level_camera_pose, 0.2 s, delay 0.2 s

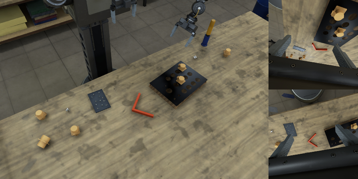R -38 632 950, 0 100 0, 84 0 54, 110. L 303 824 1011, -40 85 -33, 68 3 -73, 110. Base. Camera 1047, 2 80 60, 100 -3 0
R491658487500600500584500554110 L576706503460585467568503427110 B500500500

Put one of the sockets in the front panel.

R491659488 L576704500470594482540495408110
